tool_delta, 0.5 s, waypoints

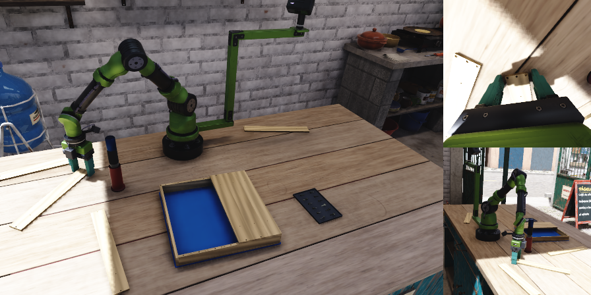R -476 739 945, 0 100 0, 94 0 -34, 59. Camera 751, 3 55 84, 100 -5 0

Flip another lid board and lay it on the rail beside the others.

R500500501500500500494
